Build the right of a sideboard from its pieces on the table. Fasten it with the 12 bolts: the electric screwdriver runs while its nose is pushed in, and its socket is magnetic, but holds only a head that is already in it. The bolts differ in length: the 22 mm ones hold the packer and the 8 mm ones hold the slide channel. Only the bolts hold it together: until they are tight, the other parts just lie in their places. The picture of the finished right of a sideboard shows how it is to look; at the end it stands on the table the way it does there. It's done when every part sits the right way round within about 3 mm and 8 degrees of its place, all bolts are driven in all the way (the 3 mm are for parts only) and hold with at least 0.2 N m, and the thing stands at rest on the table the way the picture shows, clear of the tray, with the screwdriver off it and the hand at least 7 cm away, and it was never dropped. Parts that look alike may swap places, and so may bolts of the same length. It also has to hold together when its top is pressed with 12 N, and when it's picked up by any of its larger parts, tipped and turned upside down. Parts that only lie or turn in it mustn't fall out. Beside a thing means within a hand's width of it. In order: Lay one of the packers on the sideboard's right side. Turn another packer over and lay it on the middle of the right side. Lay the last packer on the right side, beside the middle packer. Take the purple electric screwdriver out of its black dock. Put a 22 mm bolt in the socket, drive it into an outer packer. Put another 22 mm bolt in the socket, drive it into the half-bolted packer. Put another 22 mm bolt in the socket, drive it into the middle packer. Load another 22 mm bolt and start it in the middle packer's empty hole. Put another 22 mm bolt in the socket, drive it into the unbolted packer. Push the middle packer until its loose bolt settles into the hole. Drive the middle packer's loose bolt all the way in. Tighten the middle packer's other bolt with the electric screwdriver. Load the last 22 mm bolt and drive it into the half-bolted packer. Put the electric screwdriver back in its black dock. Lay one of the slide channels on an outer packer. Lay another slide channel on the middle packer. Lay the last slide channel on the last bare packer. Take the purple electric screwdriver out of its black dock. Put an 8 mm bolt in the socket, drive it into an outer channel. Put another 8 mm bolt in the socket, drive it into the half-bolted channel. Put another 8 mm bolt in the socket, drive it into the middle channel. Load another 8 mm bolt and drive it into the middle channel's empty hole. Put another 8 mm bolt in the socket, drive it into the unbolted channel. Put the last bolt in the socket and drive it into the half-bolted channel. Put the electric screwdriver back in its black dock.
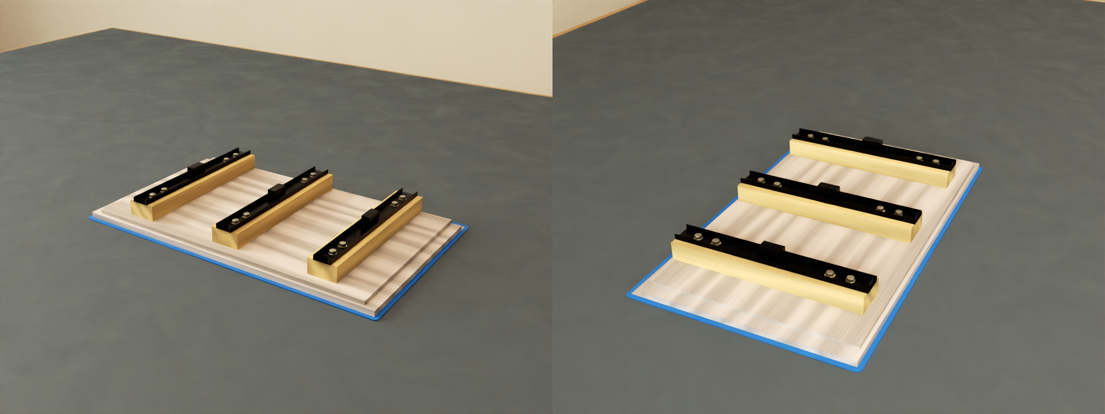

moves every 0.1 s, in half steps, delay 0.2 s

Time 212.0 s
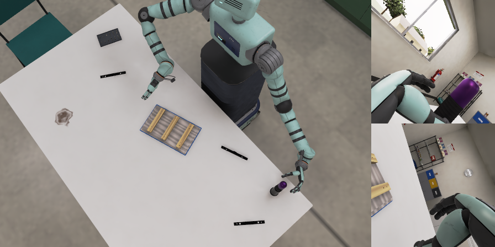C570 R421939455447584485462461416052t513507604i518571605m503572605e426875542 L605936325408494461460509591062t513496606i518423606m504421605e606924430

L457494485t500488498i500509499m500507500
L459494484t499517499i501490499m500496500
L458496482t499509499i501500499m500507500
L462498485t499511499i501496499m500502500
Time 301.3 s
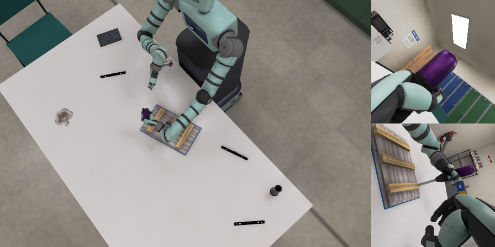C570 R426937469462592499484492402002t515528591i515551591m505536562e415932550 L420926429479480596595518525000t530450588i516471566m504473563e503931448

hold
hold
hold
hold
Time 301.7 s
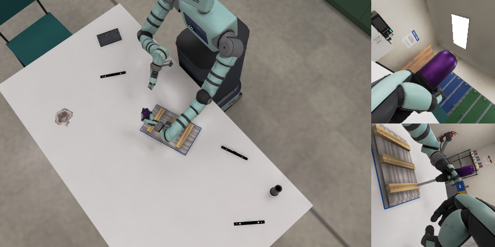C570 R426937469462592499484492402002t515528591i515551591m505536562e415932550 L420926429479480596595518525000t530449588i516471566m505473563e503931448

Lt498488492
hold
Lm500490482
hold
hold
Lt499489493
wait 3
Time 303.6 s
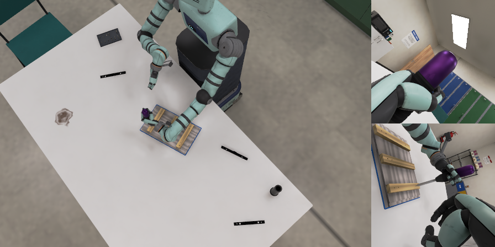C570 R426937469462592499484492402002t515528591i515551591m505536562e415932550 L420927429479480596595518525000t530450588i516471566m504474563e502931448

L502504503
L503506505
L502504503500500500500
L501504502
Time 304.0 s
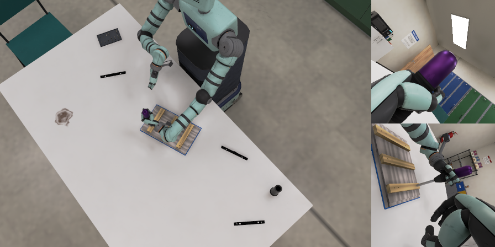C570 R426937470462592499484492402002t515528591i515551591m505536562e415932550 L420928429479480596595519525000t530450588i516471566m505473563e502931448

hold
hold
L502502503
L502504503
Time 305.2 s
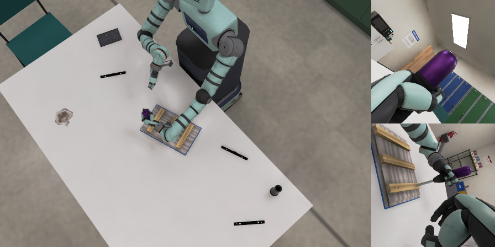C570 R426937470462592499484492402002t515528591i515551591m505536562e415932550 L420929429479481596595519525000t530450588i516471566m505474563e502930448

hold
L504504502
Lt498488492
hold
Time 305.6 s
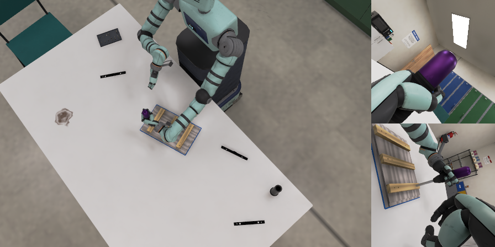C570 R426937470462592499484492402002t515528591i515551591m505536562e415932550 L420929429479481596595519525000t531450588i516471566m505474563e501930447

Lm500490481
hold
L504504502
hold
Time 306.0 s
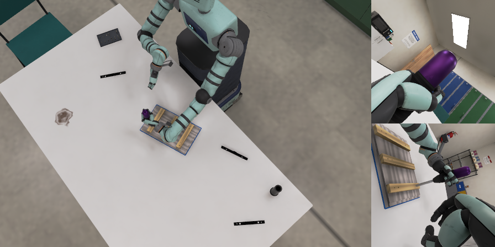C570 R426937470462592499484492402002t515528591i515551591m505536562e415932550 L420929429479481596595519525000t531449587i516471566m505474563e501930447

hold
hold
hold
L502504503t498489494
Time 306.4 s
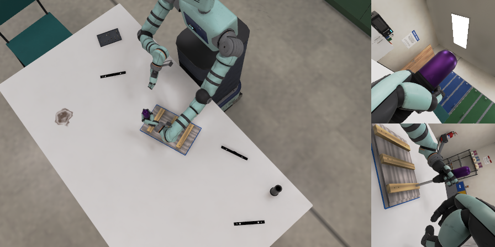C570 R426937470462592499484492402002t515528591i515551591m505536562e415932550 L420929429479481596595519525000t531449587i516471566m505474563e501930448

Lm500490481
hold
hold
L503504501
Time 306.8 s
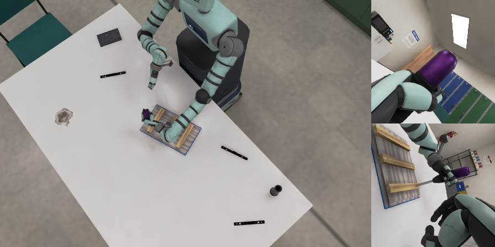C570 R426937470462592499484492402002t515528591i515551591m505536562e415932550 L420930429479481596595519525000t531449588i516471566m505474563e501930448

hold
hold
Li500491476
hold
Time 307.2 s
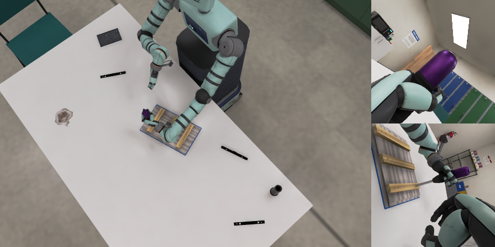C570 R426937470462592499484492402002t515528591i515551591m505536562e415932550 L420930429479481596595519525000t531449588i516471566m505474563e501930447

L502504503
hold
L504504502i501491476
hold
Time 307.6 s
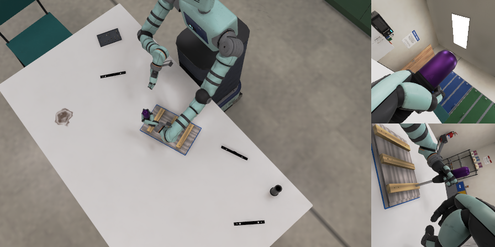C570 R426937470462592499484492402002t515528591i515551591m505536562e415932550 L420930429478481596595519525000t531449588i516471566m505474563e501930447

hold
hold
hold
L502504503t497488493
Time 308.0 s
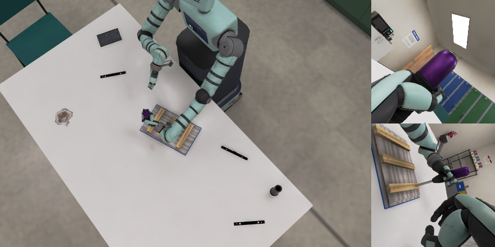C570 R426937470462592499484492402002t515528591i515551591m505536562e415932550 L420930429479481596595519525000t531449588i516471566m505474563e501930447

hold
hold
hold
Lt498488492m500490481
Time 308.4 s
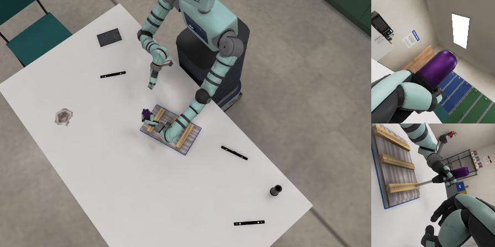C570 R426937470462592499484492402002t515528591i515551591m505536562e415932550 L420930429478481596595519525000t530449588i516471566m505473563e501930448

hold
Le478494510
hold
hold
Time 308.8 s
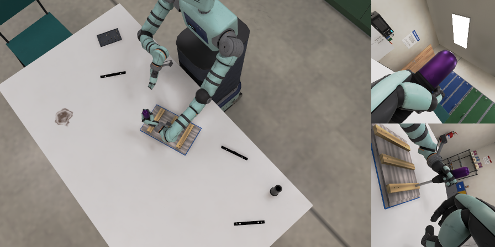C570 R426937470462592499484492402002t515528591i515551591m505536562e415932550 L420930429478481596595519525000t530449588i516471566m504474563e500930449

hold
hold
hold
hold
Lt498489494
Li502491476
hold
hold
Li501491476
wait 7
Lt498488493
hold
hold
Lt498488492
hold
hold
hold
Li500491476
hold
hold
Li501491476
hold
hold
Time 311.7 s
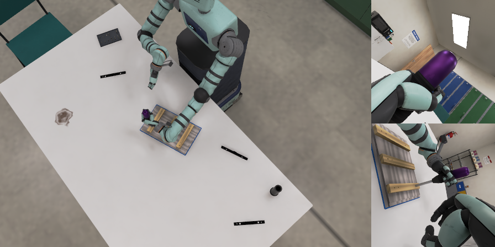C570 R426937470462592499484492402002t515528591i515551591m505536562e415932550 L420930430479481596595519525000t531449588i516471565m505474563e499930449

Lt498489494
Lm501490481
hold
hold
hold
hold
hold
hold
hold
hold
Lm500490481
Lt498488493
hold
hold
hold
hold
hold
hold
Lt497488492
hold
hold
hold
hold
hold
hold
Lt498489493
Lm500490482
hold
Li502491476
Lt498489494
hold
Li501491476
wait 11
Li500491476
hold
hold
hold
Li501491476
hold
hold
hold
hold
hold
R498498504
R482498513499504498500
R463500523496510498500
R439500539495516496500
R422500549495520496500t500501500
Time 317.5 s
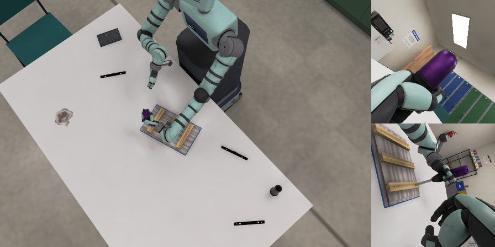C570 R423937471462593499482491402002t515528591i515551591m505536562e413933554 L420930429479481596595519525000t531449588i516471565m505474563e499930449

R413502554495520496500e466500565
R411504557494520494500
R412502556494522494500i500499500
R414498555495522496500i499500500
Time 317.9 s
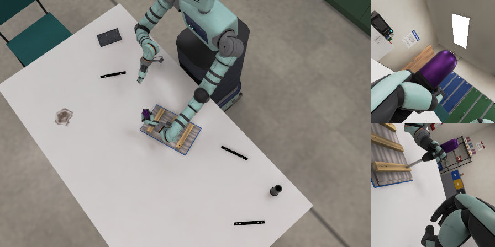C570 R406938482466594500468488406002t515529591i515551591m505536562e407934568 L419930430478481596595519525000t531449588i516471565m505474563e499931449

R418500558495522496500t500503499i500498499m500500499
R421502559495522496500t500500499i500499500m500501500
R426506560495522496500t500502499i500498499m500500499 Lt497488492
R430510563495520496500t500499501i500500501m500500501
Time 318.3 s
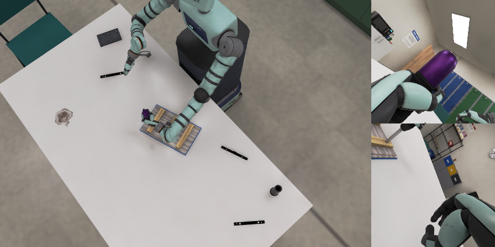C570 R387938495471596501452486414000t515530590i515550591m505536562e403933582 L419930430478481596595519525000t531449588i516471565m505474563e499931449

R436510566495520496500 Li502491476
R442512567495520496500t500499500e501492564
R448518571495520496500 Lt498489493
R454520577495520496500 Li501491476
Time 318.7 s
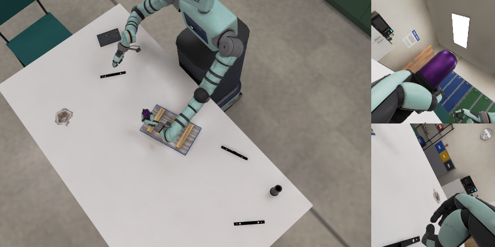C570 R372941510475597501438485423000t515530591i515549592m505536562e403931597 L419930430478481596595519525000t530449587i517471565m505474563e499931449

R459522578495520496500 Lt498489494
R465524580495520496500t500500501
R468528582495520496500
R470530586496520498500
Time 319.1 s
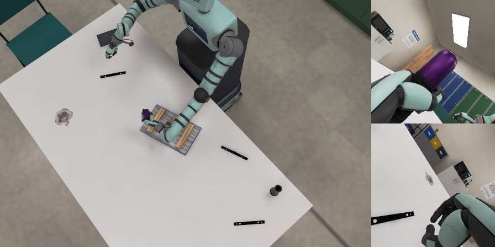C570 R362945525478598501428485432001t515529590i515550592m505536562e406931608 L419930430478481596595519525000t531449587i517471565m505474563e499931449

R474532588496518498500
R475532590495518496500
R478534591495520496500
R480536590497520495500
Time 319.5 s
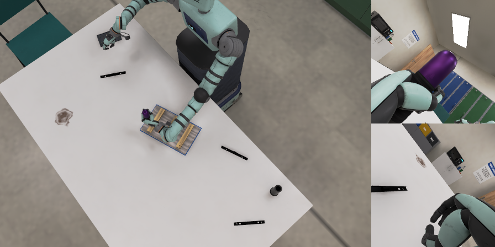C570 R355953547482598500418485446001t515529591i515550592m505536563e416930626 L419930430478481596595519525000t531449588i517471565m505474563e499930449

R480534587497518495500
R479532588495518496500
R481534589496518498500
R486534589496518498500
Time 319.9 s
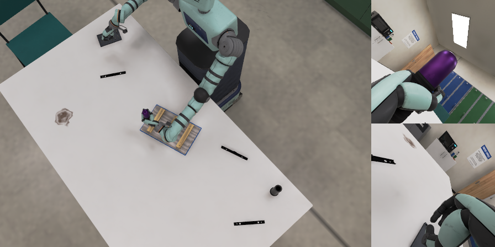C570 R350962567486599498410486459001t515529591i515550592m505536563e424928636 L419930430478481596595519525000t531449588i517471565m505474563e499930449

R489526573496516498500
R490518552499510498500
R494508526500506500500
hold
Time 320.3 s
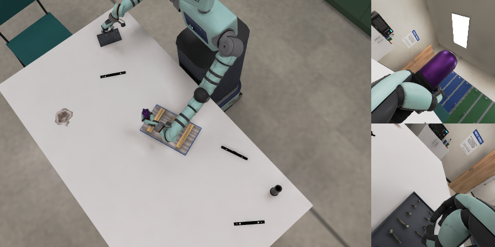C570 R346969584488599496405488470001t515529591i515550592m505536563e430927641 L419930430478481596595519525000t531449588i517471565m505474563e499930449

hold
hold
Li500491476
hold
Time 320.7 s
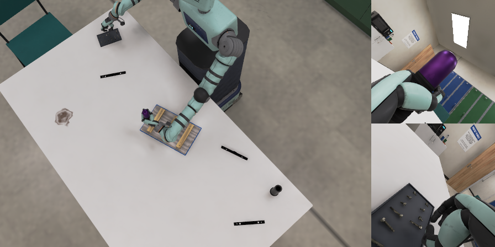C570 R346970587488599497405488472001t515529591i515550592m505536563e431927641 L419930430478481596595519525000t531449588i517471565m505474563e499930449

hold
hold
Li501491476
hold
hold
hold
hold
hold
hold
hold
hold
hold
Lt497488492m501490482
Li502491476
hold
hold
Lt498489493
Li501491476
Lm500490482
Lt498489494
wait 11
Li500491476
hold
Lt497488493
hold
hold
Li501491476
hold
hold
hold
hold
hold
hold
hold
hold
hold
Lt498488492
Li502491476
hold
hold
hold
hold
Li501491476
hold
hold
hold
hold
Lt497489493
hold
hold
hold
Lm500490482
Lt498489494
Li500491476
hold
hold
hold
hold
Li501491476
hold
hold
hold
hold
hold
hold
hold
hold
hold
hold
Li502491476
hold
hold
hold
hold
Li501491476
